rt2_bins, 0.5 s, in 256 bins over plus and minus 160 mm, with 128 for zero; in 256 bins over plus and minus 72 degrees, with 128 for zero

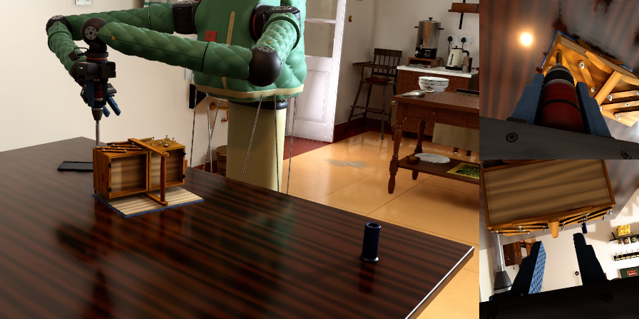R 673 -46 237, 8 83 -56, -99 10 0, 33. L 830 68 307, 0 0 -100, -100 0 0, 35. Camera 1955 1449 631, -78 -57 -27, -60 80 5

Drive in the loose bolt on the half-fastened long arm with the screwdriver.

0 128 128 128 128 128 128 178 128 129 126 128 128 128 196
